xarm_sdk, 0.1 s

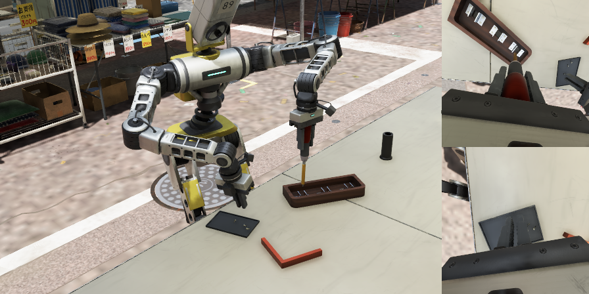R 485 -135 67, -7 28 -96, 88 46 7, 8. L 491 113 210, 2 -5 -100, 17 -98 5, 34. Base. Camera 1668 -807 930, -80 41 -43, 48 87 -6
right.set_servo_cartesian([485.3, -135.2, 66.8, 176.0, -16.1, 118.8])
right.set_gripper_position(62)
left.set_servo_cartesian([491.0, 112.8, 210.4, 176.9, -0.7, 9.9])
left.set_gripper_position(266)
base.move(0.0, 0.0, 0.0)

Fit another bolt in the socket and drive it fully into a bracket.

right.set_servo_cartesian([485.1, -160.3, 45.6, 178.4, -4.7, 122.9])
right.set_gripper_position(70)
left.set_servo_cartesian([495.0, 121.2, 192.1, 179.5, -1.0, 9.9])
left.set_gripper_position(190)
